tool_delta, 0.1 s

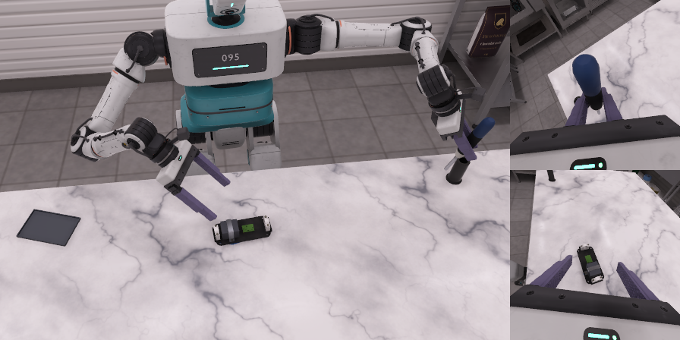R -93 915 697, 68 71 -21, -24 -5 -97, 109. L 584 852 812, 60 79 -13, -33 10 -94, 30. Base. Camera 1821, 0 76 66, 100 0 0

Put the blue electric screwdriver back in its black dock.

R499497500501499507500 L515451510506508486470 B500500500
